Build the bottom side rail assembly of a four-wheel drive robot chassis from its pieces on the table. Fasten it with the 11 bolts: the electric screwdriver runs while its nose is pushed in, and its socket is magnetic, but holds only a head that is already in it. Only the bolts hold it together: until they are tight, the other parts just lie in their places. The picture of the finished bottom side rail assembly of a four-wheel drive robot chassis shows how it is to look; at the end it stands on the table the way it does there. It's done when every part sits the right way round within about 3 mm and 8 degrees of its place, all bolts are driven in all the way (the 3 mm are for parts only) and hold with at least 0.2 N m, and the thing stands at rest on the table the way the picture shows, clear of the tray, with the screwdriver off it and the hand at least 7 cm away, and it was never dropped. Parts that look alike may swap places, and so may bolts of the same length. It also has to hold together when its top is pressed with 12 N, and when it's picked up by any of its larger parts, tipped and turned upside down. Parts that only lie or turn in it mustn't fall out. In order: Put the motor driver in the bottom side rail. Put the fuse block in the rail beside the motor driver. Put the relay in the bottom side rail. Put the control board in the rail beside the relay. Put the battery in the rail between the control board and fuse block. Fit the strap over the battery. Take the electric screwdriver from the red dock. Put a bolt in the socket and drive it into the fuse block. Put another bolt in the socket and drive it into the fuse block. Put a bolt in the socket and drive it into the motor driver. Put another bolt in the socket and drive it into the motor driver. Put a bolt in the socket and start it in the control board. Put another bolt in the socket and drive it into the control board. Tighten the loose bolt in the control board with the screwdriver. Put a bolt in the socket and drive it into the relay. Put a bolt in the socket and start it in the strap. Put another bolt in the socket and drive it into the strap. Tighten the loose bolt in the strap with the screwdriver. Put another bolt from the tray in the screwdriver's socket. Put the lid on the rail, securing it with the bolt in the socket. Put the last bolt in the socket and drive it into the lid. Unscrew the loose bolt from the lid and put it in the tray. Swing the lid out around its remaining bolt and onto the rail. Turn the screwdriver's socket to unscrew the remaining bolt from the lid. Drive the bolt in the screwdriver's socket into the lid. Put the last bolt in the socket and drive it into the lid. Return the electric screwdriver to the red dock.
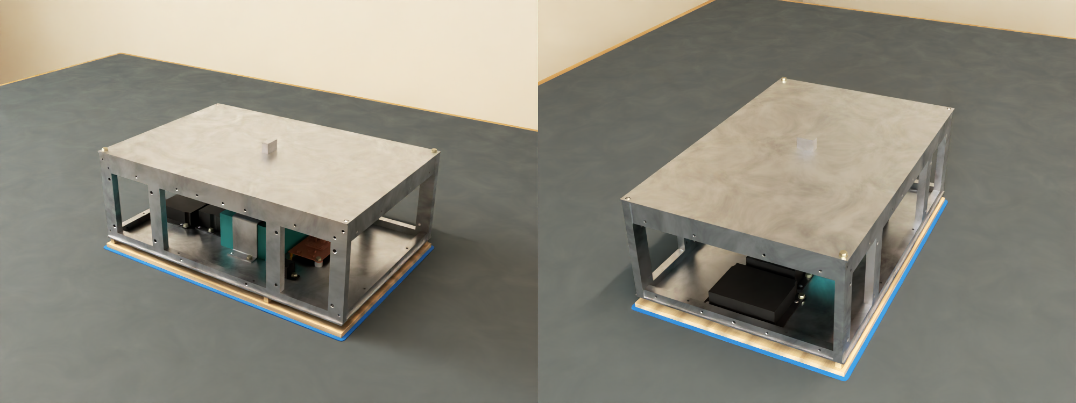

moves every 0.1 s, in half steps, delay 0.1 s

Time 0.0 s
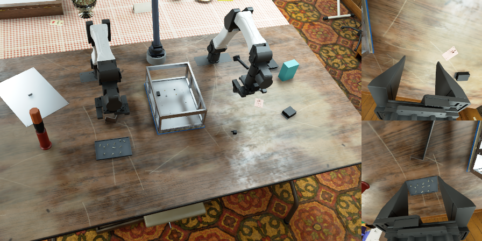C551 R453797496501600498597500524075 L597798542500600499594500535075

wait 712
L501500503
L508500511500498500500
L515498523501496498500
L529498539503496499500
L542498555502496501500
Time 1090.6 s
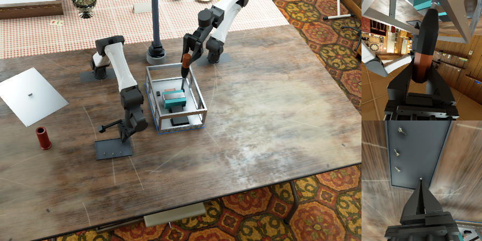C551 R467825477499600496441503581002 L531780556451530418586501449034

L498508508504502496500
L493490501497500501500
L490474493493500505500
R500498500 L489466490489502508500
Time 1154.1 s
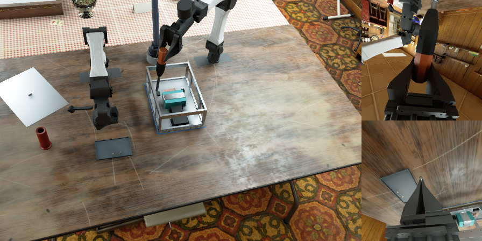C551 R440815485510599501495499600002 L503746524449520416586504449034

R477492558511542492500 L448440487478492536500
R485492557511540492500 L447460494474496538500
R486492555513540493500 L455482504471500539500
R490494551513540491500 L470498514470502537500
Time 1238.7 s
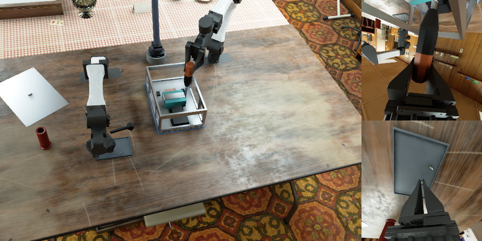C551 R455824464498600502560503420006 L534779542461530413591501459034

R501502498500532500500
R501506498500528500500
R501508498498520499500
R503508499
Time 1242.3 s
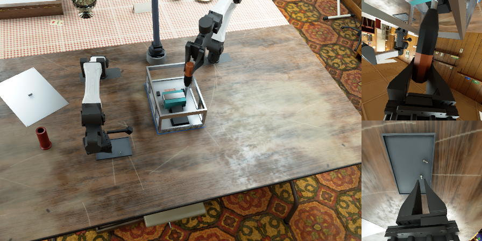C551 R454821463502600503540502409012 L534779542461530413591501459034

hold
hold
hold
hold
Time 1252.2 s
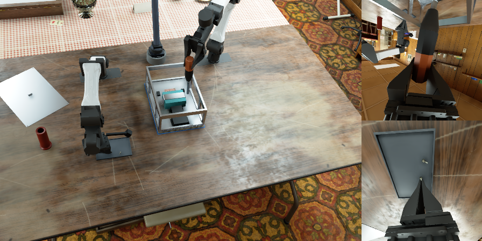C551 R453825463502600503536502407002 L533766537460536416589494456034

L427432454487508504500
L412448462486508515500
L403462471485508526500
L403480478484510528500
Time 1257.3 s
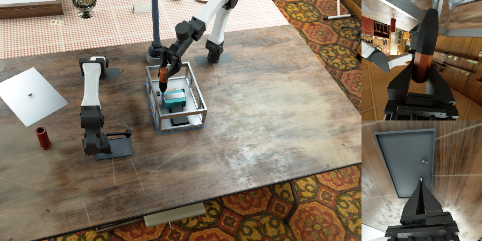C551 R453825463502600503536502407002 L507778529448531420584499445034

hold
hold
hold
hold
hold
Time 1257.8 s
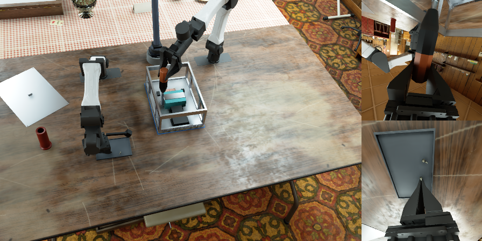C551 R453825463502600503536502407002 L507778529448531420584499445034

hold
hold
hold
hold
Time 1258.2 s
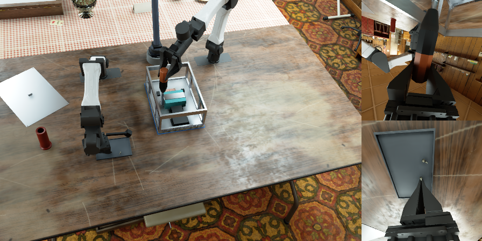C551 R453825463502600503536502407002 L507778529448531420584499445034

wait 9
L491464487
hold
L489464486
hold
hold
hold
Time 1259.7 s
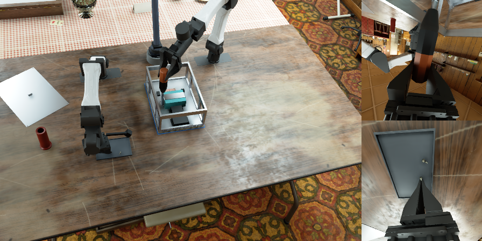C551 R453825463502600503536502407002 L507778529448531420584499445034

hold
hold
hold
hold
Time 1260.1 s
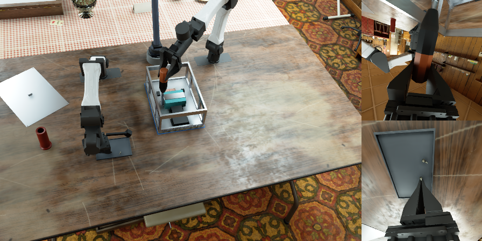C551 R453825463502600503536502407002 L507778529448531420584499445034

hold
hold
hold
hold
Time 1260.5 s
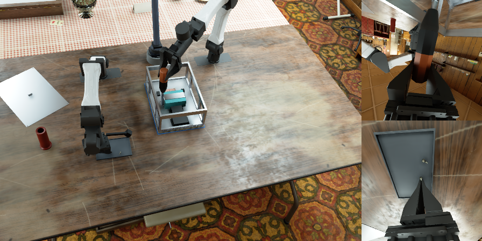C551 R453825463502600503536502407002 L507778529448531420584499445034

hold
hold
hold
hold
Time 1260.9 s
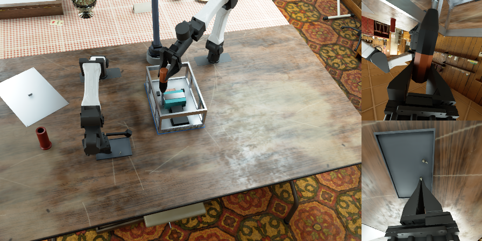C551 R453825463502600503536502407002 L507778529448531420584499445034

hold
hold
hold
hold
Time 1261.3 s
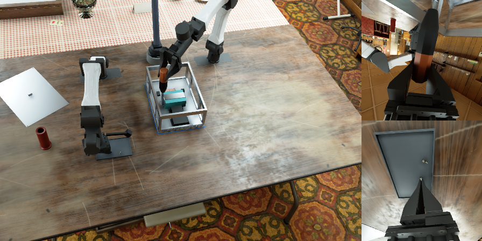C551 R453825463502600503536502407002 L507778529448531420584499445034

hold
hold
hold
hold
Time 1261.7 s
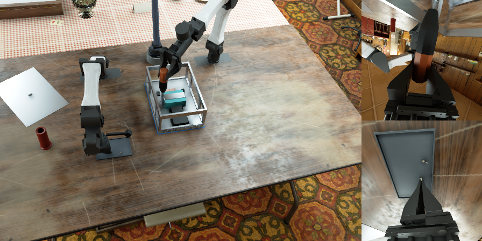C551 R453825463502600503536502407002 L507778529448531420584499445034

L490464488
L491470491489500508500
L494482495493500505500
L502508501501500498500
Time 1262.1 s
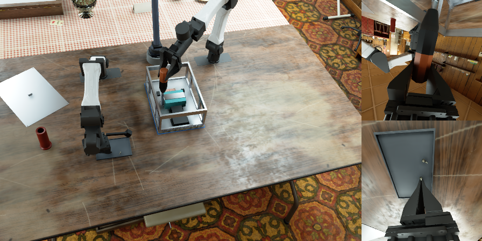C551 R453825463502600503536502407002 L507778529448532420584499445034

L509534509510500494500
L515558523520500488500
L522578536530500481500
L531598545537500476500
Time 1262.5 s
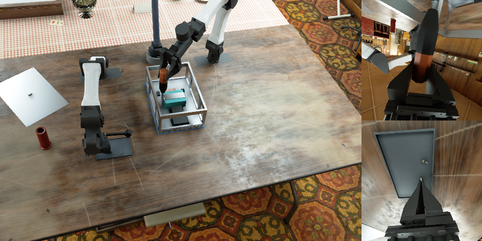C551 R453825463502600503536502407002 L507779529448532420584499445034

L536612552541500472500
L535610551541500472500
hold
L533606550
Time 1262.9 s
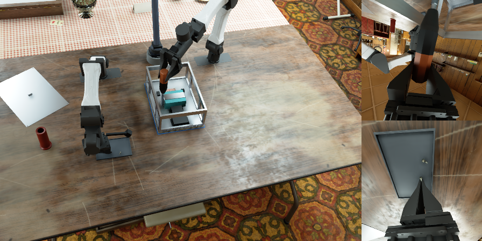C551 R453825463502600503536502407002 L507779529448531420584500446034

hold
hold
L536606549
hold
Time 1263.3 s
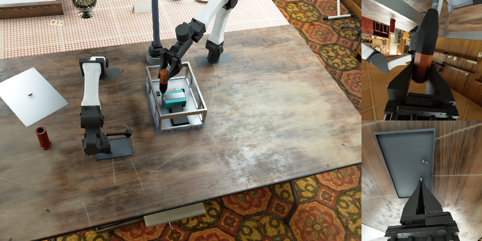C551 R453825463502600503536502407002 L507780529449531420584500446034

L533606550
hold
hold
hold
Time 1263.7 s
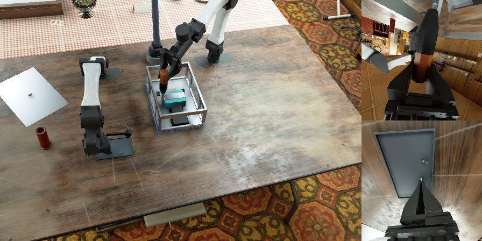C551 R453825463502600503536502407002 L507780529449531420584500446034

hold
hold
L536602549
hold
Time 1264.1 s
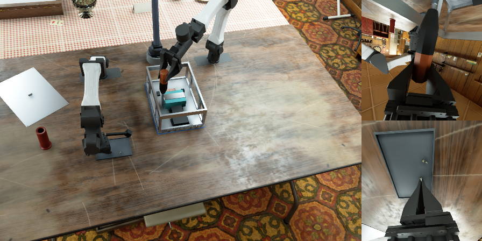C551 R453825463502600503536502407002 L507780529449531420584500446034

L533604550541502472500
L534604548
hold
hold
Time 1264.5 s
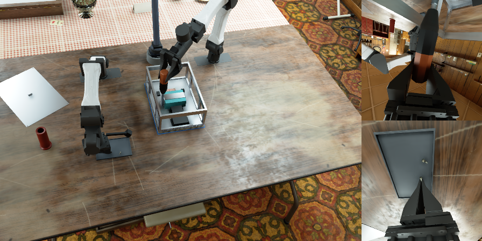C551 R453825463502600503536502407002 L507780529449531420584500446034

hold
hold
hold
hold
hold
hold
L533604550
hold
L530604551
L532604552
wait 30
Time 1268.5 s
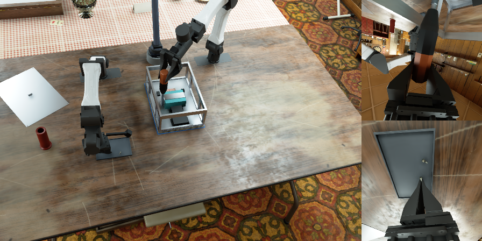C551 R453825463502600503536502407002 L507780529449532420584500446034

hold
hold
hold
hold
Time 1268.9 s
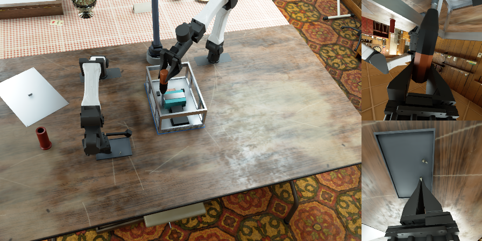C551 R453825463502600503536502407002 L507780529449531420584500446034

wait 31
L524586541532502476500
L514560525522500484500
L507532513512500490500
L501510503504500497500
L498488495496500503500
L492470489490500506500
L489466490489500508500
L490468488489500508500
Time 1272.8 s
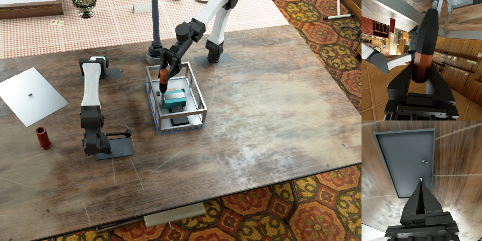C551 R453825463502600503536502407002 L507779529449531420584500446034

L496488496496502504500
L503516504505502498500
L510546516516502490500
L518576527526502484500
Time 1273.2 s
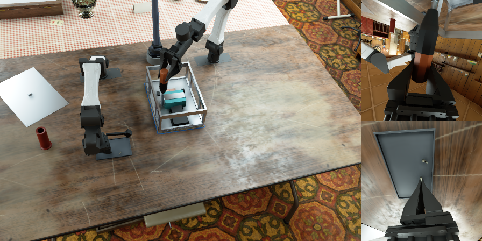C551 R453825463503600503536502407002 L507779529449532420584500446034

L525600539534502477500
L532618552544502471500
L535622556545502469500
L535620556
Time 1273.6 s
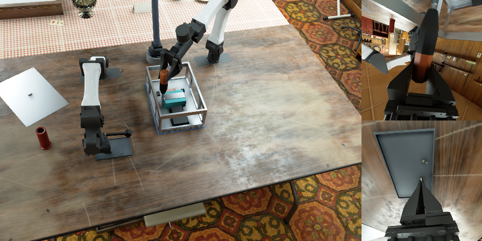C551 R453825463503600503536502407002 L507780528449532420584501446034

hold
hold
hold
hold
hold
hold
L536612554
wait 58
L530598547539502472500
L520566532526502480500
L509538518515502488500
L504512506505500494500
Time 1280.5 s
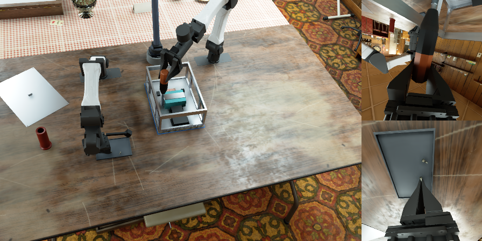C551 R453825463503600503536502407002 L507780529449531420584501446034

L496490500498500499500
L492470494491500504500
R500498500 L491460491489500508500
R502494501 L491458491489502508500
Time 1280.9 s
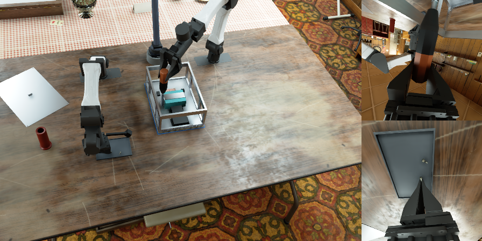C551 R453825463503600503536502407002 L507779529449531420584500446034

R503488508502500496500 L488446492487502509500
R506482519505500491500 L488432489
R514476534506498483500 L488408485486502511500
R520472550511496474500 L489384481484502514500
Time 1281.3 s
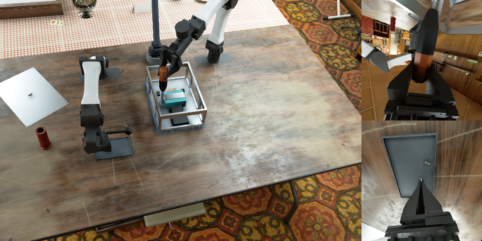C551 R454823465506600505537502407002 L506775529449531420584499446034

R524470564512496468500 L490366479481500515500
R530468573513498462500 L494358477480498517500
R533468582514500460500 L492360480481496520500
R536468588514500460500 L486370484481492524500
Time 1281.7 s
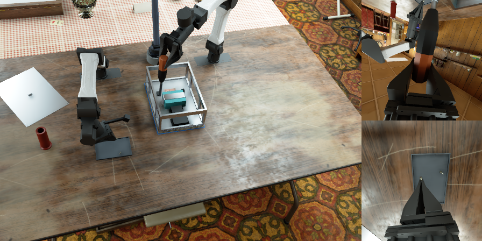C551 R459817477527595512539501408002 L505756526447525419584501445034

R536464592512500459500 L474386485482488527500
R535460594510502458500 L462406483480488530500
R533458595510504458500 L452428485478490534500
R527460597510504458500 L448450487475494537500
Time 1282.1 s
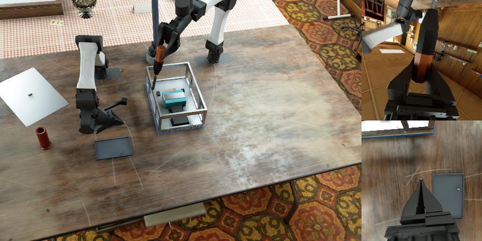C551 R465811494552584518538496408002 L500744524451516414587507451034

R524462595509502460500 L453468496472498537500
R520464584507502463500 L463488506472502537500
R515468568505502469500 L474502516473504536500
R511478548503502477500 L488508523474502534500
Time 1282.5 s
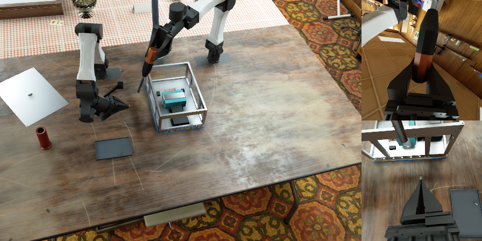C551 R469804511571567521536492407002 L492748524450500413586515451034

R508488529502502487500 L498502521477502529500
R504494513501502494500 L499492515481500524500
L498480508
L496470503
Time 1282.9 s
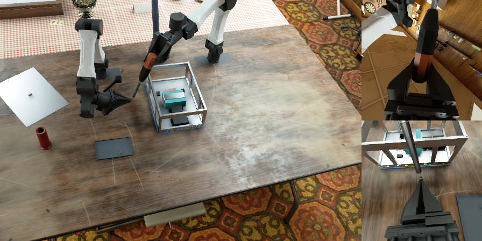C551 R470802516576561521534490406002 L491758527450492414584519449034

L496464500
hold
R500498500
hold
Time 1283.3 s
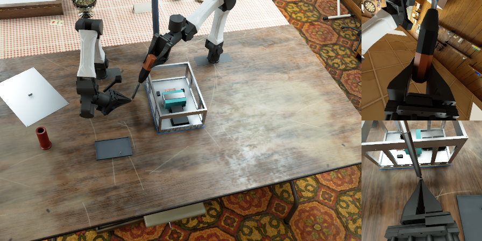C551 R470802516576561521534490406002 L490759527450491414584519449034

hold
L500454500
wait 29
R504500504
R505500507
R504498504
R504494502
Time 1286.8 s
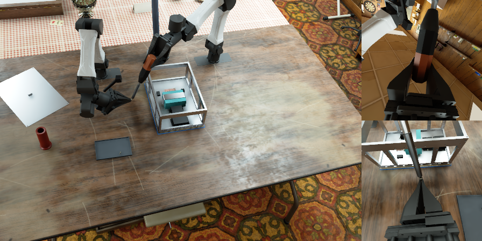C551 R470802517577561521533490406002 L490759527450491414584519449034

R504492502
R504494502
hold
R504496502
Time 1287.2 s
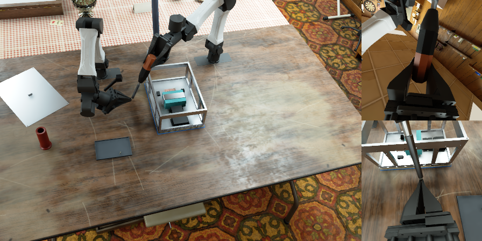C551 R471802517576561520533489406002 L490759527450491414584520449034

hold
hold
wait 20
L499458502
R503492504504500497500 L499462502489500512500
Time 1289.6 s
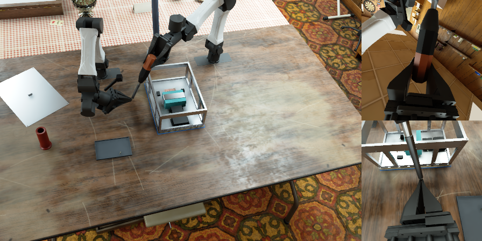C551 R471802517576561520534489406002 L490759527450491414584520450034

R504486504505502494500 L497470501493502510500
R506476505507502490500 L495486502496502504500
R511468505510504485500 L494498504499504502500
R516458508513506479500 L492512503504504500500
R520450510514506476500 L487516507507508499500
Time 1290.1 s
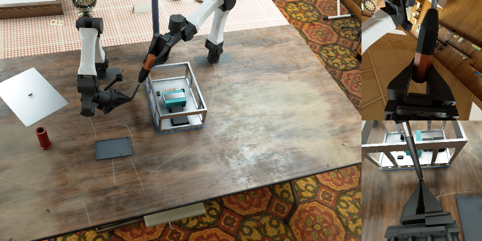C551 R471801517576561520534489406002 L490759527450490414584520449034

R521444511516506472500 L481512511507510504500
R521440511517508471500 L477506515508512506500
R521444511 L477502515506514510500
R518456509513506479500 L479492514503512513500
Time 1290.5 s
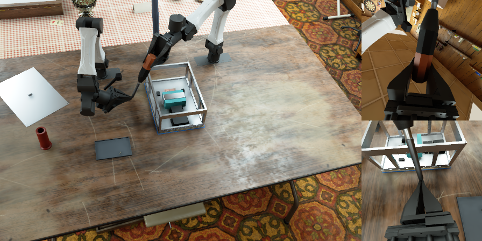C551 R471800517578559521533490406002 L490759527450490414584520449034

R513474506508502488500 L484476510497508514500
R506486505504500496508 L490466506493504514500
R502496505503500499500 L497462501491502513500
R500504504502500501500 L501458498488500514500
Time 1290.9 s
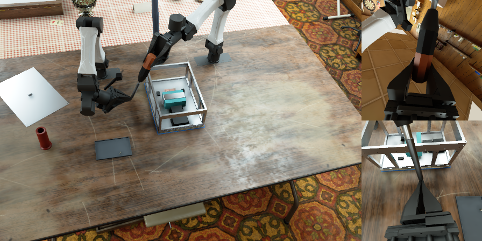C551 R471800517577561520533489406002 L490758527451490414584520450034

R497508501501498503500 L501452498487500513500
R497506501 L498446499486500515500
R497506501
hold
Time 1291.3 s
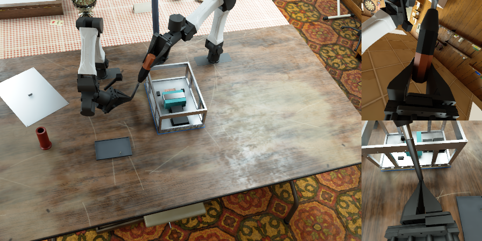C551 R471801517577561520534489406002 L490759527451490414584520450034

L501446503
hold
L502446501485500517500
hold
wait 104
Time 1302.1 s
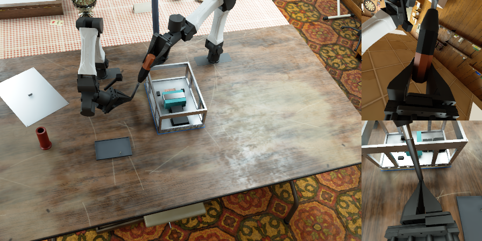C551 R471801517577561521534489406002 L490759527450490414584520449034

hold
hold
hold
hold
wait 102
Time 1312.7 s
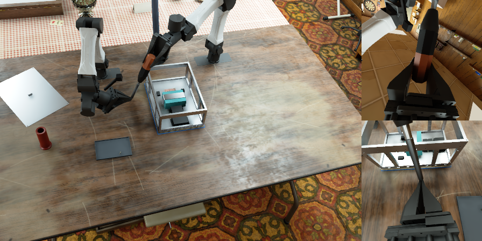C551 R471801517577561521534490406002 L490759527450490414584520449034

hold
hold
hold
hold
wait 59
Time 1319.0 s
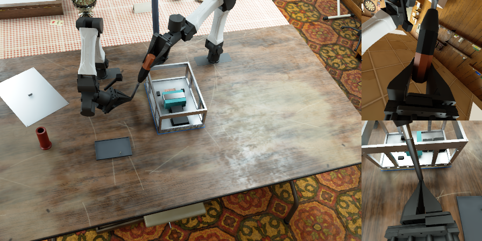C551 R471801517576561521534490406002 L490759527450490414584520449034

hold
hold
hold
hold
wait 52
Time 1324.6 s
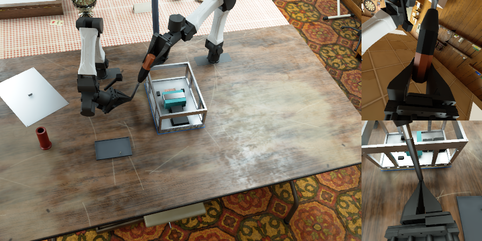C551 R471801517576561521534490406002 L490759527450490414584520449034

hold
hold
hold
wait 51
R499502502499500502514
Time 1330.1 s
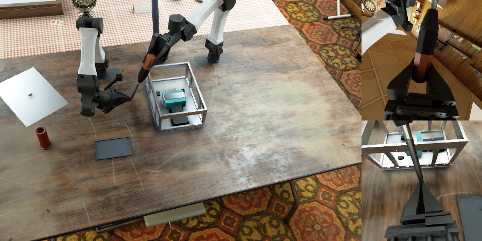C551 R471801517576561521534490406002 L490759527450490414584520449034

R499502502499500502509
R500500500500500500500
hold
hold
